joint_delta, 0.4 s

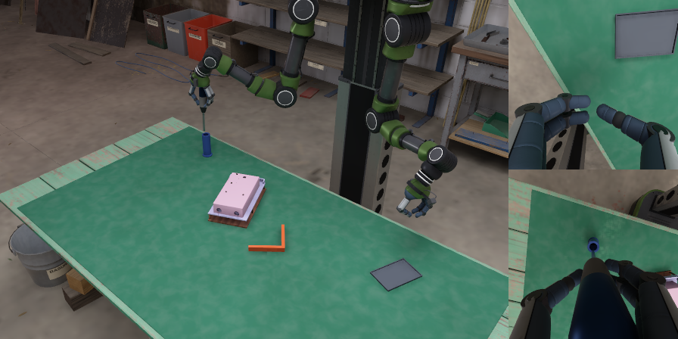R joints 50 4 120 -14 -86 -166, 331 -573 277, -5 -1 -100, -36 93 0, 25, tips 0 -20 143, 12 24 146, -12 21 146. L joints 65 -15 114 41 -100 92, 265 439 135, 0 0 -100, 86 -50 0, 8, tips 0 13 130, 12 -12 130, -12 -12 130. Torso joints 733. Base. Camera 1633 961 1231, -61 -57 -55, -68 73 -1

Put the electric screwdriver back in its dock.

R506496485497519504485t500517493i500482494m500486495 L500500499500500499501t500500500i500500500m500500500 B500500500
